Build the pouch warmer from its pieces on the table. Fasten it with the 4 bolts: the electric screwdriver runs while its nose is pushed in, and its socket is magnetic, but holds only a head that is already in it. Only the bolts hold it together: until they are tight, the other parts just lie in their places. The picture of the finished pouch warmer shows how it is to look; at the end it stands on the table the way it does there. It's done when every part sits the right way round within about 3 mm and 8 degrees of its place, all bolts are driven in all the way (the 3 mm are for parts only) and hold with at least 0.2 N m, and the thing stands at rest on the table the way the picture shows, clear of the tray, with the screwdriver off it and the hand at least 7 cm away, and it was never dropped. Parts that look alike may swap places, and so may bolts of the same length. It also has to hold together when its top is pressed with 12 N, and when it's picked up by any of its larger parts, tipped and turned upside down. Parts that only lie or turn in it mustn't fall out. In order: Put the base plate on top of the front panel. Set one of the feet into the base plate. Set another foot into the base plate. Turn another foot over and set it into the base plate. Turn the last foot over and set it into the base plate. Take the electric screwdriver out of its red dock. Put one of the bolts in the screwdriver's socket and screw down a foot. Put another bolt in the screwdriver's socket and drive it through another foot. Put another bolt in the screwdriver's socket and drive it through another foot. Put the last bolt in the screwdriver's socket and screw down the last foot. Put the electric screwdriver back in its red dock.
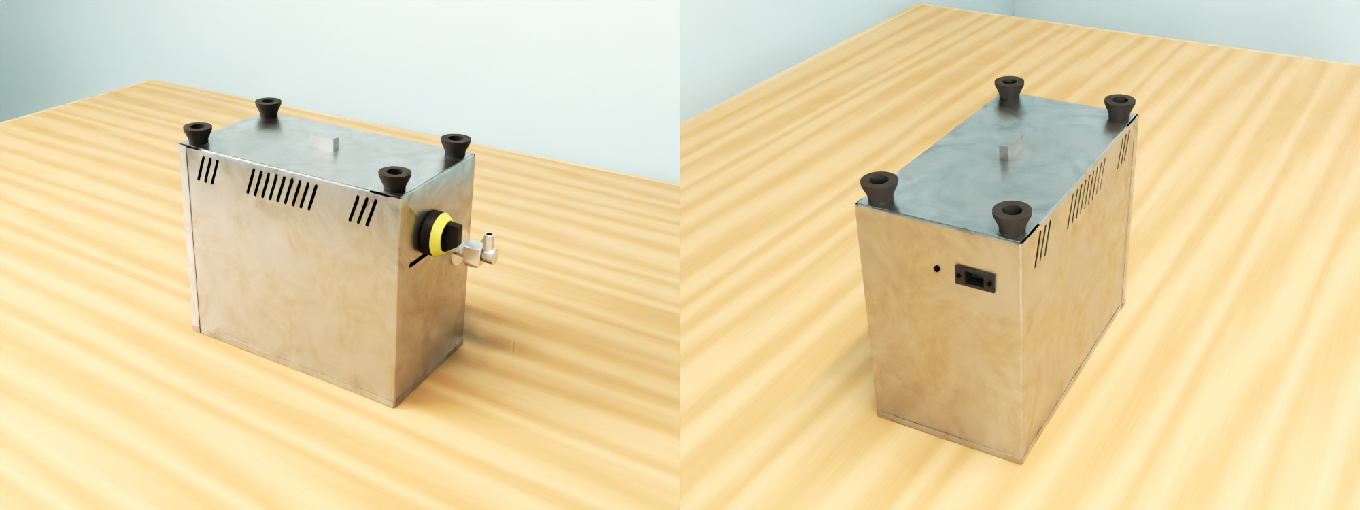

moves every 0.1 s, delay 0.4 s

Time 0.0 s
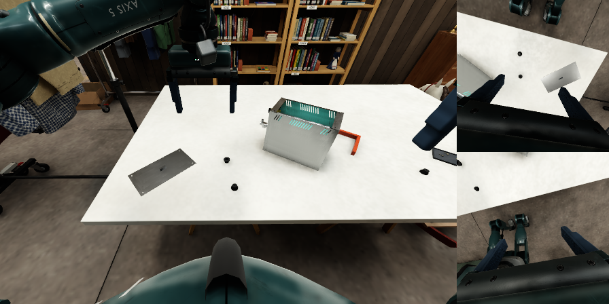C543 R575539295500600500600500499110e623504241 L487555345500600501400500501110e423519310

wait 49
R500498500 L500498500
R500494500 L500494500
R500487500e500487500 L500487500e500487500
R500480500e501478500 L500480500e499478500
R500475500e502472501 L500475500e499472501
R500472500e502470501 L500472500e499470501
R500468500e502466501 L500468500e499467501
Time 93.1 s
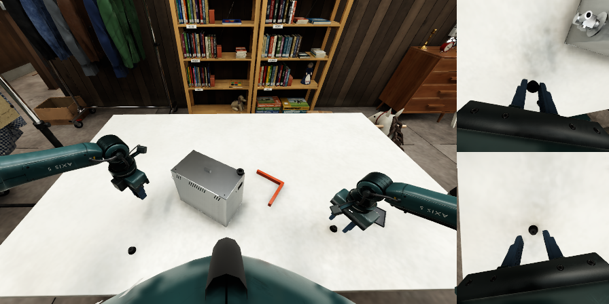C543 R594651320500600500450499587040e626563261 L425630342498600500586502449023e381553287

L530461513e518483520
L533470515
L536481516
L530495514
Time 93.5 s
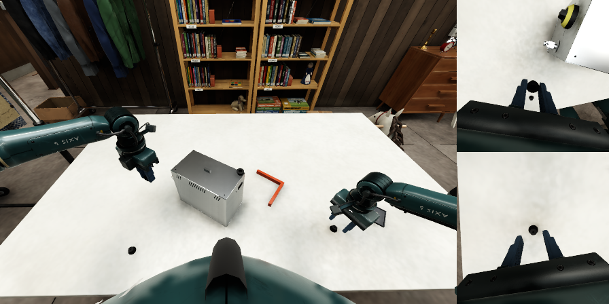C543 R594651320500600500450499587040e626563261 L436612346498600500586501449023e386547293

L519508509500500499500
L509511504
L503506502
hold
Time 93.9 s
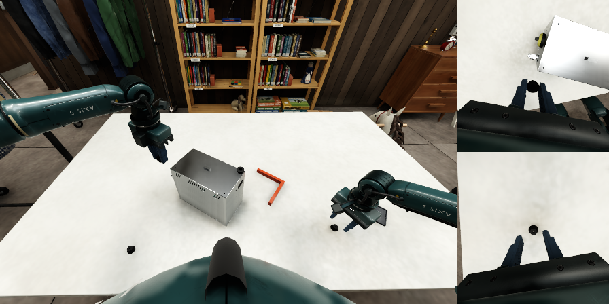C543 R594649320500600500450499587040e626562260 L450600352498600500586501449023e397542302

L500500500
hold
hold
hold
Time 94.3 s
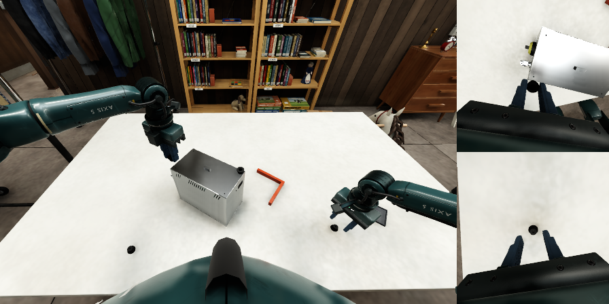C543 R594650320500600500450499587040e626562260 L454603354499600500586501450023e399543304

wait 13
L500502500
L501509499
L502516499
L502518499
L501517500
L500512500
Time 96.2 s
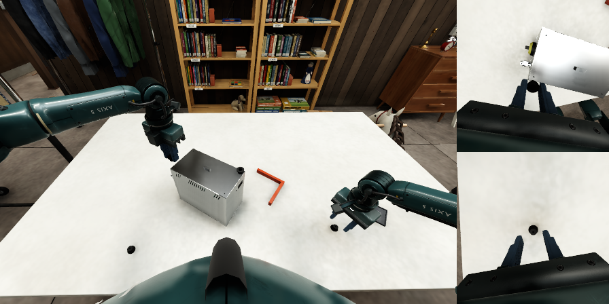C543 R594650320500600500450499587040e626562260 L454603354499600500586501450023e399544304

L500508500
L500506499
L500505499
hold
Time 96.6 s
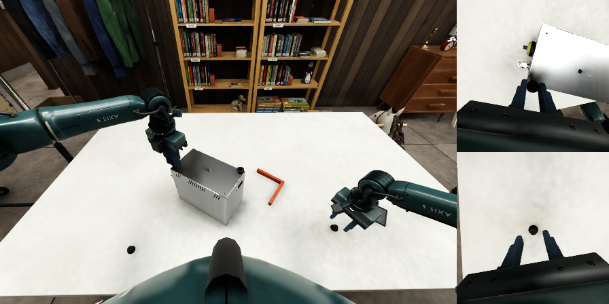C543 R594650320500600500450499587040e626562260 L454610354499600500586501450023e400547304

hold
hold
hold
hold
